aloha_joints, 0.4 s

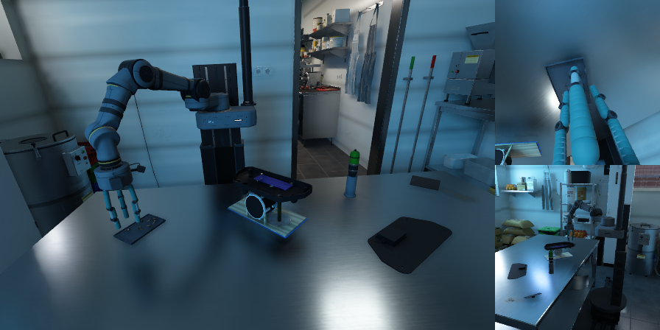R joints 27 5 67 77 -10 42 -42, 577 -301 51, 0 1 -100, -2 -100 -1, 56. Torso joints 817. Base. Camera 1294 107 512, -93 3 -37, 5 100 -5
[0.470, 0.083, 1.169, 1.345, -0.175, 0.734, -0.740, 0.44, 0.817, 0.000, 0.000, 0.000]

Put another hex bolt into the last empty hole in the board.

[0.466, 0.085, 1.177, 1.346, -0.179, 0.719, -0.731, 0.44, 0.817, 0.000, 0.000, 0.000]
